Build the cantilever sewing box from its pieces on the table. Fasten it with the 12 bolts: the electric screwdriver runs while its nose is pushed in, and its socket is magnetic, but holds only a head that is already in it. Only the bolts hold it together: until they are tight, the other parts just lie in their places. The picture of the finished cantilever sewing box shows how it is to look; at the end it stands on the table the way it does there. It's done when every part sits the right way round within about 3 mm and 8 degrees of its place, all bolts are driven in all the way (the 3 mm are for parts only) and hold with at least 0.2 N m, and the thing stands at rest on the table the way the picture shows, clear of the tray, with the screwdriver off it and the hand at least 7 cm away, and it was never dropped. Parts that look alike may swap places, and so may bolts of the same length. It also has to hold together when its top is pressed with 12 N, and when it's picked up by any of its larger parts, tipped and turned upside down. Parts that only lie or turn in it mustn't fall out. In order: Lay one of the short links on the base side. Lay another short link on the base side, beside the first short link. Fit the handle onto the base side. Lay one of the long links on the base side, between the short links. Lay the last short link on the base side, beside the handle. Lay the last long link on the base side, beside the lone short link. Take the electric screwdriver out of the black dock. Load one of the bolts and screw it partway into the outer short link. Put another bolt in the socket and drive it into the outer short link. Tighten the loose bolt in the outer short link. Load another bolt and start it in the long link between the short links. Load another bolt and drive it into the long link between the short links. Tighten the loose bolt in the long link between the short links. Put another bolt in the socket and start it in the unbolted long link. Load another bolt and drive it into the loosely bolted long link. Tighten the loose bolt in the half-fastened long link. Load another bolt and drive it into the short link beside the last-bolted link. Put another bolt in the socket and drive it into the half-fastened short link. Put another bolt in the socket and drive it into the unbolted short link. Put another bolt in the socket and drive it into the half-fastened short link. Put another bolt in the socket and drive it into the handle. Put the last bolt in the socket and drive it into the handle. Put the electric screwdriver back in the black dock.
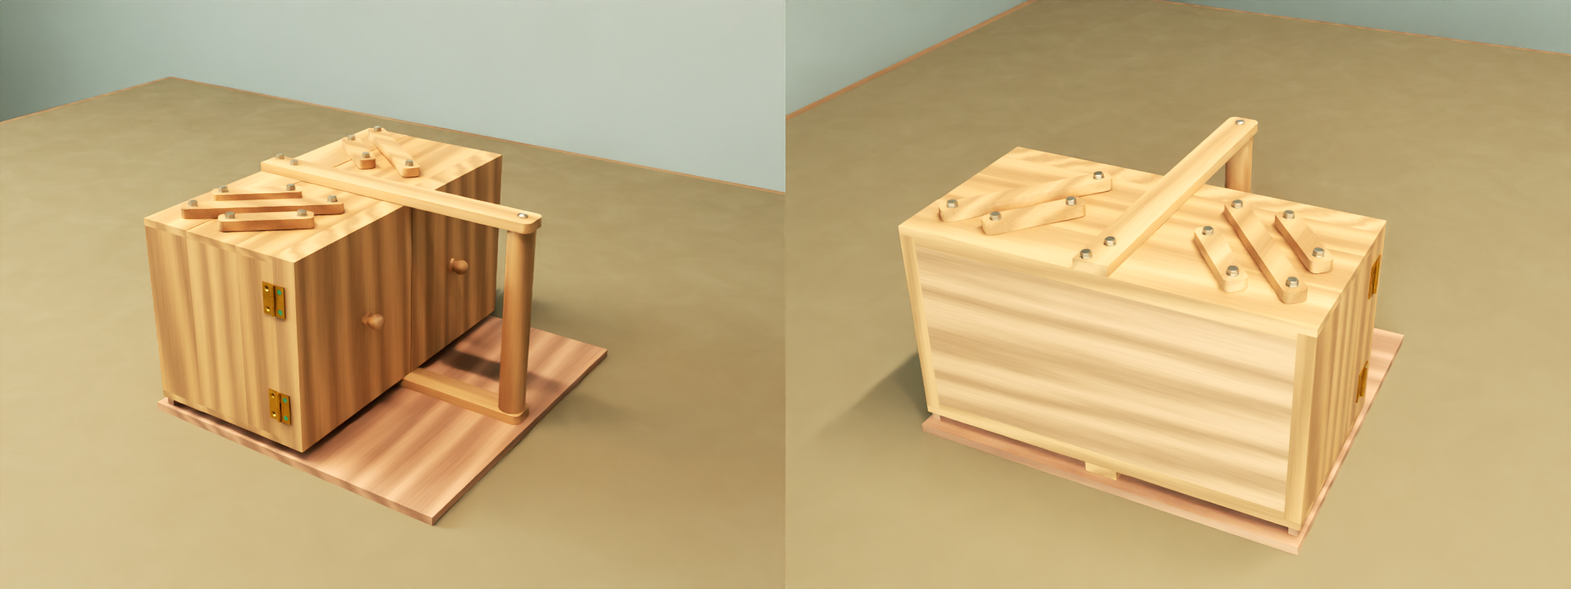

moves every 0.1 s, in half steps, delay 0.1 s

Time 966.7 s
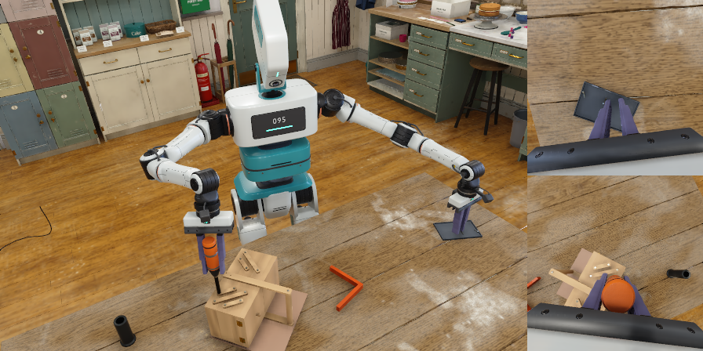C532 R451707457498596472400500505037e403660530 L664764548500600499422499437018e623693612

L504500499501442499500
L504502499500442500500
L504502499500442500500
L504502499500440500500
L504500499500440500500
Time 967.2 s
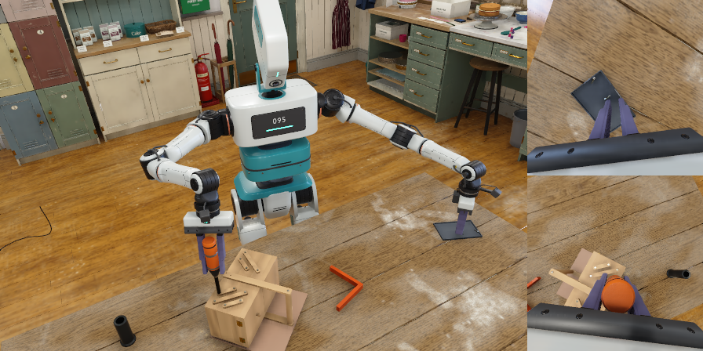C532 R451707457498596472400500505037e403660530 L665764548500600499468499405018e622694610

L504500502500442500500e495508494
L504500499500442500500
L504502499501442499500
R500514500 L506500500501442499500
R500516500 L504500499500442500500
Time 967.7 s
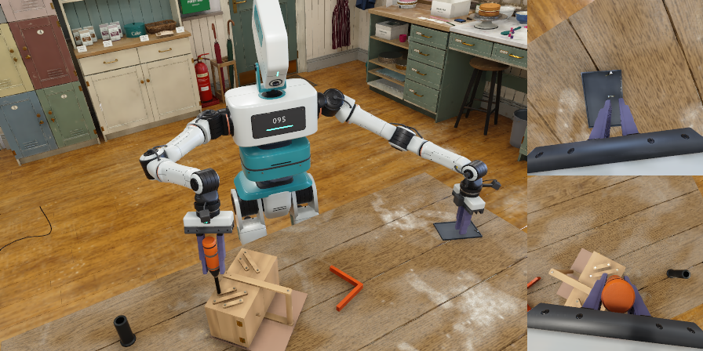C532 R451707457498596472400500505037e403660530 L667764549500600500524500403018e621695609

L504500499500442500500
R500514500 L503502497500442500500
L504502499500442500500
L506500500500442500500
L506500500500442500500
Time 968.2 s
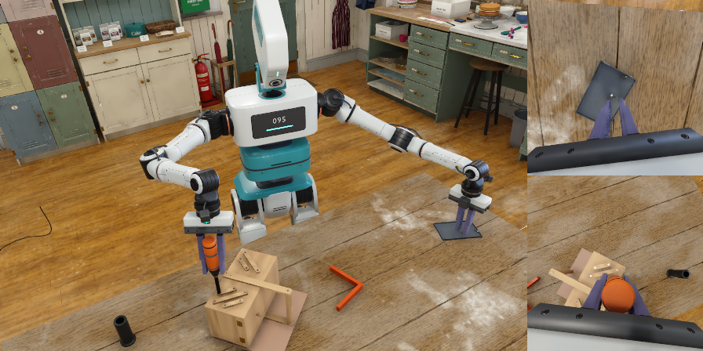C532 R451707457498596472400500505037e403660530 L668764549500600499572499430018e620695607

L504502499500440500500
L504502499501440501500
L504502499501444501500
L504500499501446499500e495508491
L504500499501450499500
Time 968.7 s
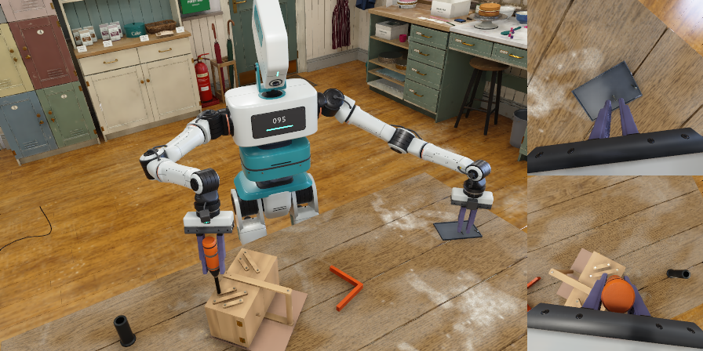C532 R451707457498596472400500505037e403660530 L669764549500600500598500479018e619696605

L503500500500460500500
L503500497500468500500
L501502499500478500500
L500502497500486500500
R500516500
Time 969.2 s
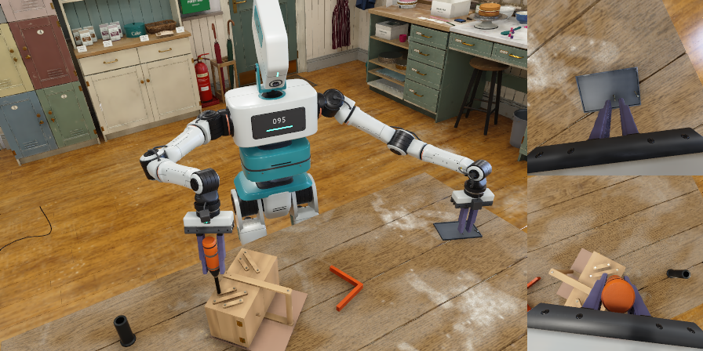C532 R451707457498596472400500505037e403660530 L669764549500600500600500507018e619696604

hold
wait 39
R500514500 L500502500500500500492
L500508500
L500510500501502499500
L497512500
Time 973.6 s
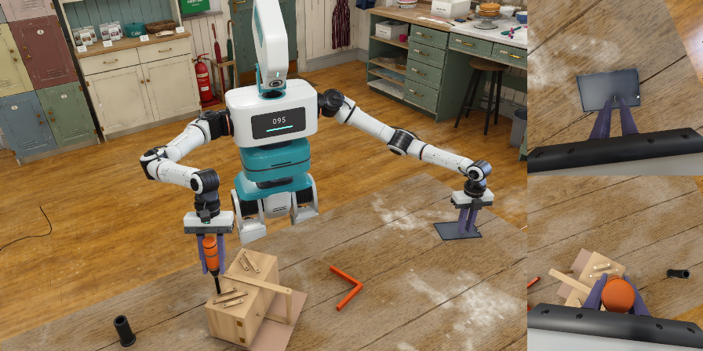C532 R451707457498596472400500505037e403660530 L669765549500600500600500507018e618697604

L499512501500502500500
L500512500
L501510499
L500508497
L500506497
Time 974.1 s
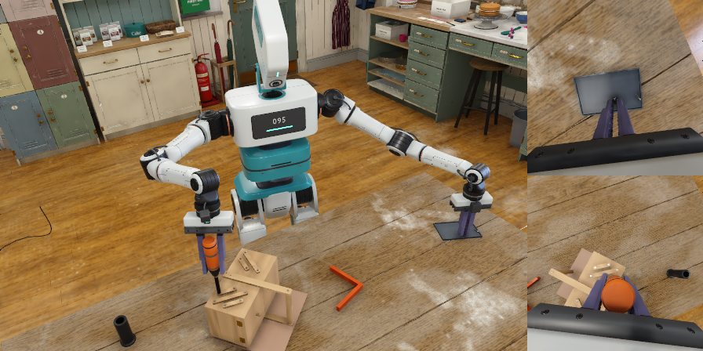C532 R451707457498596472400500505037e403660530 L669768550500600500600500506010e618697604

L501506499
L500508500
hold
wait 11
L500506500500500500490
hold
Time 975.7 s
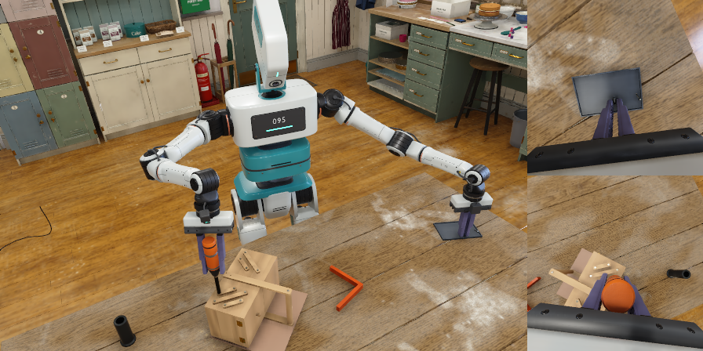C532 R451707457499596472400500505037e403660530 L669769549500600500600500505010e618697603

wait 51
R500516500
hold
hold
hold
hold
hold
hold
hold
hold
hold
hold
R500514500
R500508500
R500502500
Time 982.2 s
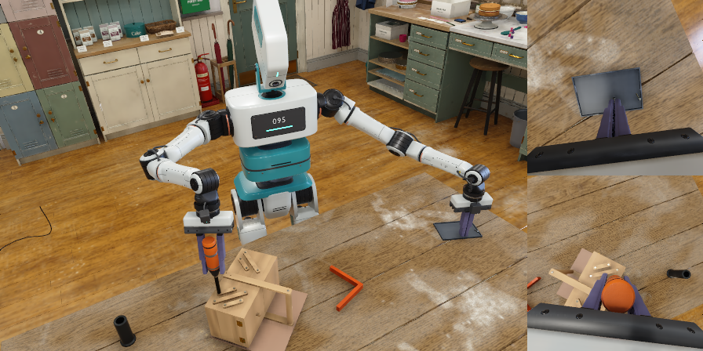C532 R451707457499596472400500505037e403660530 L669769549500600500600500505002e618697604

R500498500
R500498500
R500498500
hold
hold
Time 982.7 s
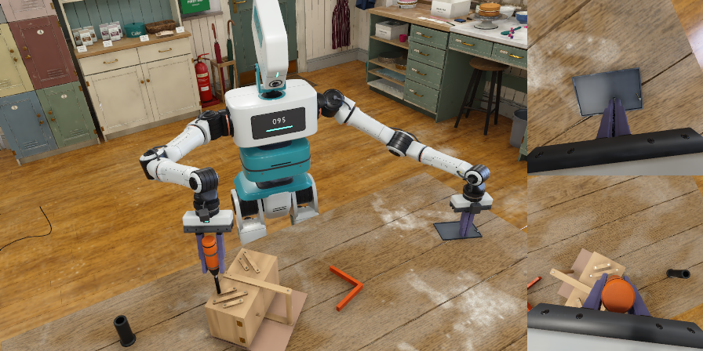C532 R451706456499596472400500505037e403659530 L669769549500600500600500505002e618697604

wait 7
R501500501
R501504501
R501508501
R500512500
R500512500
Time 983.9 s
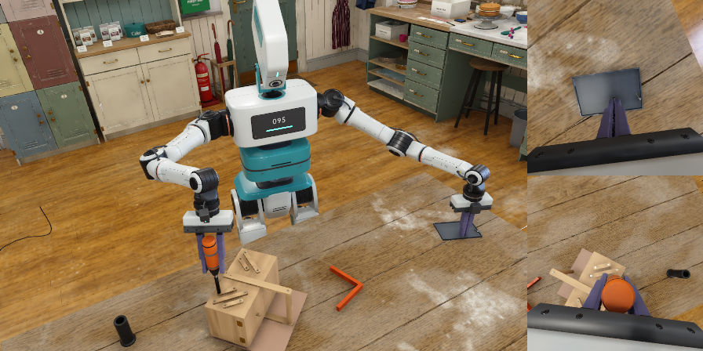C532 R451707457499596472400500505037e403660530 L669769549500600500600500505002e618697604

R500512500
R500514500
hold
R500514500
hold
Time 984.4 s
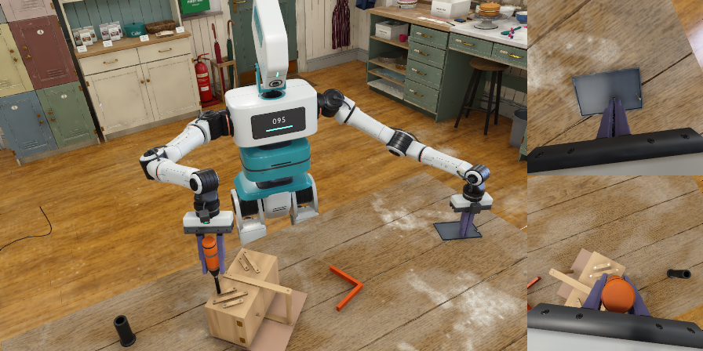C532 R451707457499596472400500505037e403660530 L669769549500600500600500505002e618697604

hold
R500514500
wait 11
Re500514500
hold
hold
hold
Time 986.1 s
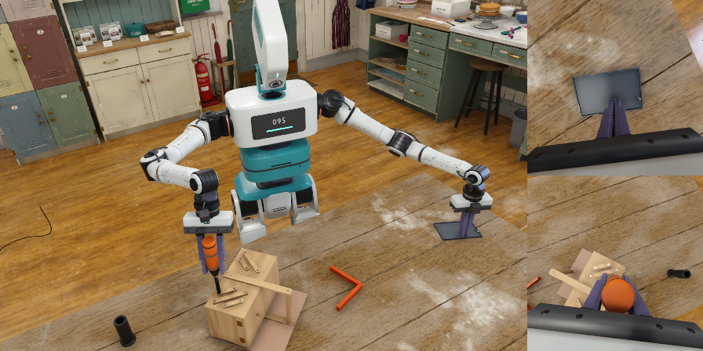C532 R451707457499596472400500505037e403661530 L669769549500600500600500505002e618698604

hold
hold
hold
hold
hold
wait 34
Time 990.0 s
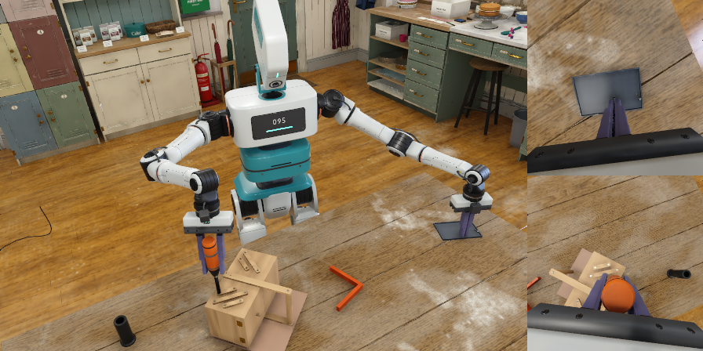C532 R451707457499596472400500505037e403661530 L669769549501600500600500505002e618698604

hold
hold
hold
hold
hold
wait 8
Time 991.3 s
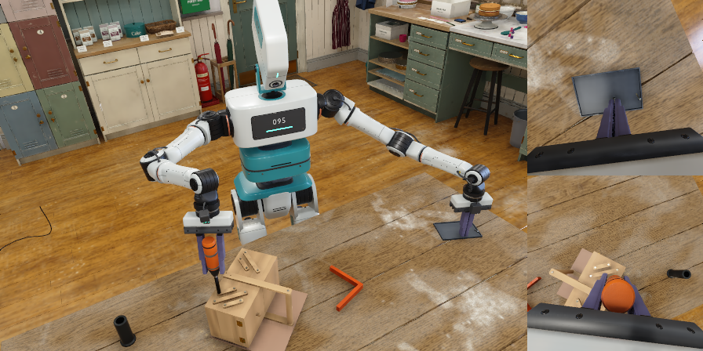C532 R451707457499596472400500505037e403661530 L669769549501600500600499505002e618698604

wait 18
R500510500 L497498500
R500498500 L499478499
R500486500 L490458495500510500500
R500478500 L469456495499528501500
R503458503501500499500 L449468494497542505500
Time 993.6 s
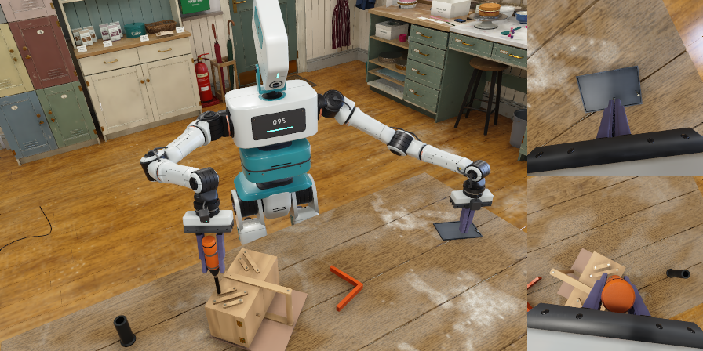C532 R451706456499596473400500505037e403660529 L666762548501600499600499495002e619698608

R511440509502500496500 L441480494495550507500
R527438519505500490500 L435490491494556505500
R548440535512500484500 L431494489494558505500
R565450552517500477500 L431494489494558505500e493514519
R577468563518500476500 L433494490493556504500
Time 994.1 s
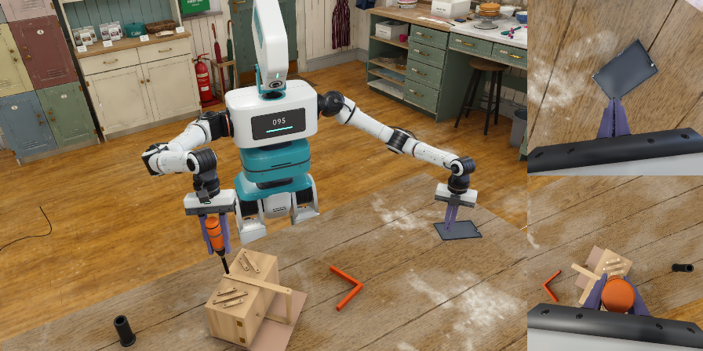C532 R461690464511598481401512506037e407654528 L649758545495600495584501446002e619702615

R583484566518500476500 L431494489491556502500
R581490564520500474500 L431492489491558502500
R581494564520500474500 L434492489491556502500
R581504564520500474500 L437490489491556502500
R580514563521498473500 L437490489491556502500
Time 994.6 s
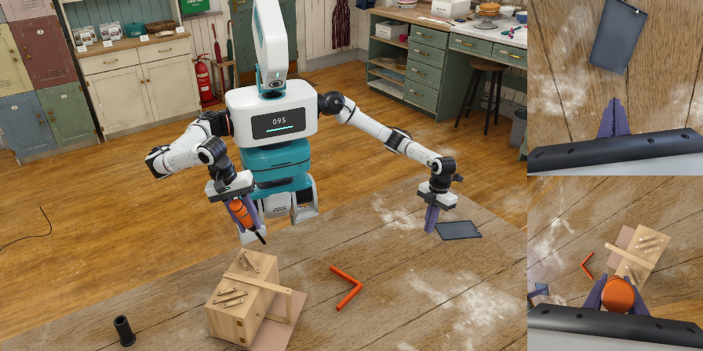C532 R483688482534594499406534510037e409658527 L630756542490599491543496410002e619703620

R577526560523498472500 L437492489489556502500
R569542554523500474500 L434494489487556501500e494508505
R557560546523500474500 L433492490489556499500
R546570537523498474500 L433490490489556499500
R530574527520498477500 L433490490486556499500
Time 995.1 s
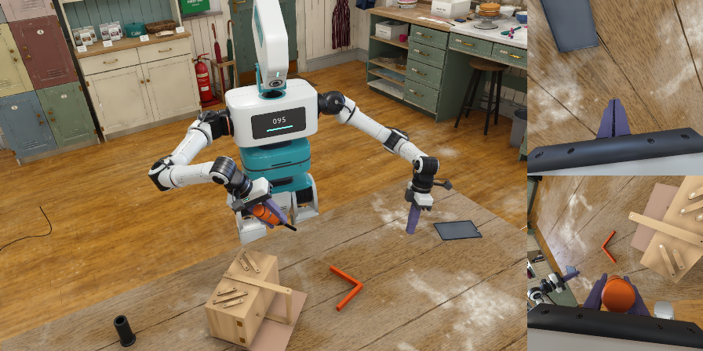C532 R501701496555581519417552519037e408672528 L612754539485598487490486402002e618705621

R520568520515500481500 L433490490486556499500
R515554514512500487500 L434490489486554499500
R512540508510500491500 L434490486485554498500
R510528505507500493500 L433490485483554496500
R504516504 L433490488483554496500
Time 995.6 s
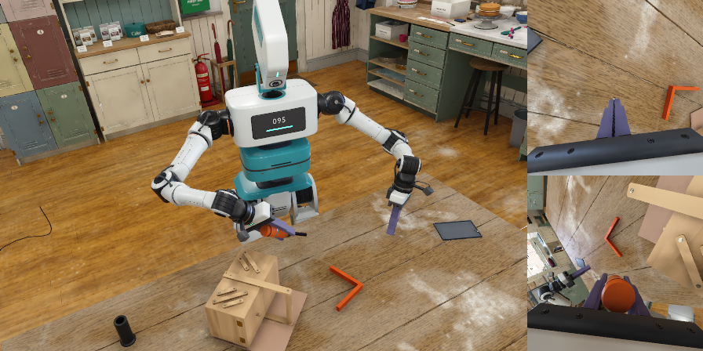C532 R505716499565571529424560525037e407683531 L593751535480596482442474423002e617706619

R501504501 L435490491483554496500e490510485
L435490491483554496500
L431490489482554495500
L431490486482554495500
L434490489482554495500
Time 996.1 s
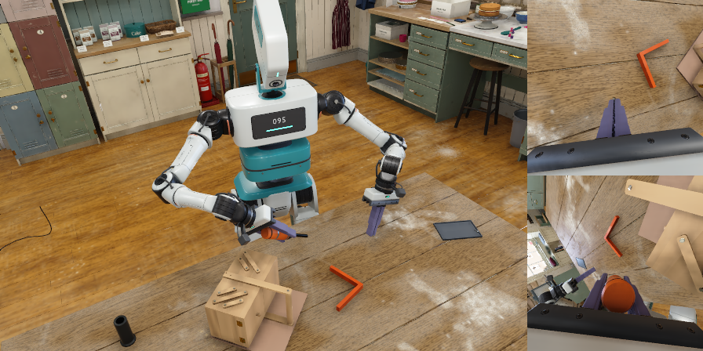C532 R505716500565571528424560525037e407684531 L574748531475594479410469468002e614708614

L435490493481554493500
L434490492481554493500
L434492492481552493500
L433492490479552492500
L433490490478552493500
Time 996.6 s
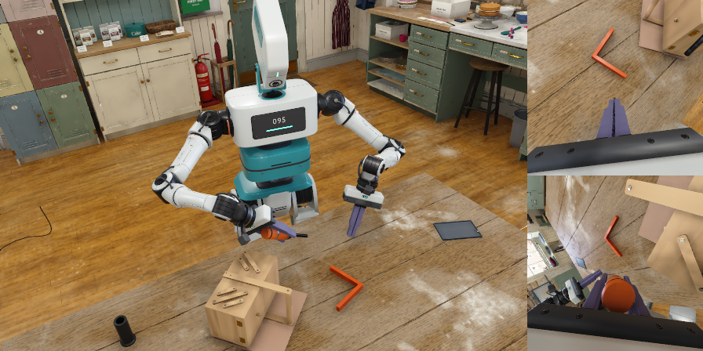C532 R505716500565571528424560525037e407684531 L555745529470592475406476522002e611709607

L434490489478552493500
L437492489478550490500
L438492488478548490500
L445492490481542493500
L456492493485534495500
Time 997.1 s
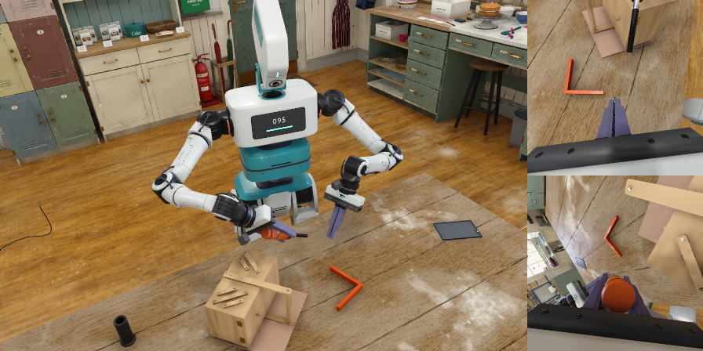C532 R505716500565571528424560525037e407684531 L538743526466590471425492566002e607710600

L466494498488526495500
L477496499492518497500
L487498498496510498500e490506495
hold
hold
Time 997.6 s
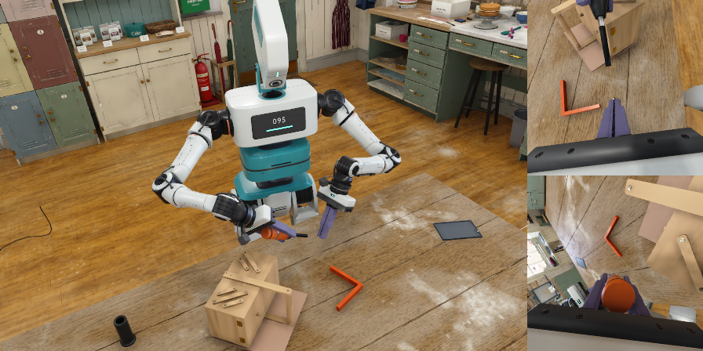C532 R505716500565571528424560525037e407684531 L532742525464589471436499577002e604711597

hold
hold
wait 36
B506500500
B518500500
B527500500
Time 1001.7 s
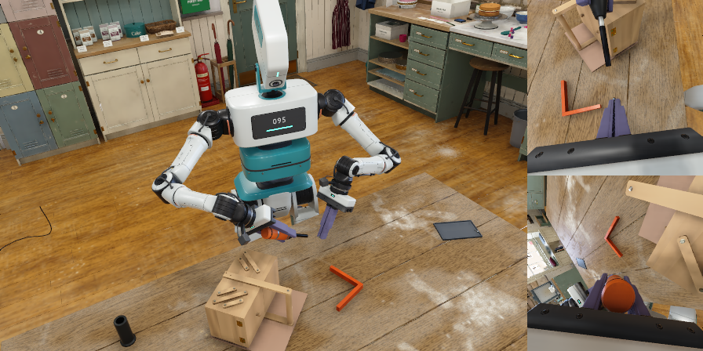C532 R506716497565571528424560525037e408684528 L533742522464588470436500577002e605711594

L500504497 B526500500
B514500500
R498494504499500499500
hold
R499498501 L500498500499500499500
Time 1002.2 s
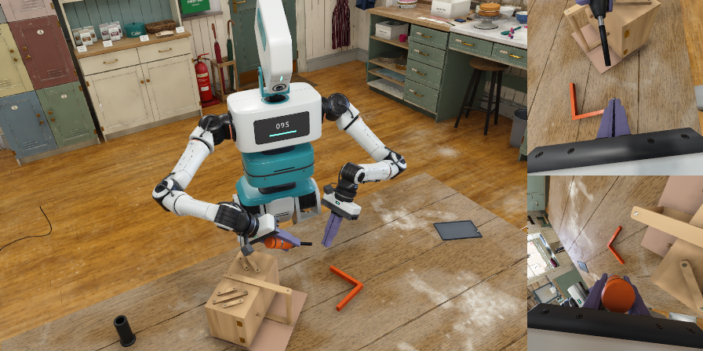C532 R508716490565570528424560525037e410684521 L535742516464589471436499577002e607711587

L501502499
hold
hold
hold
hold
hold
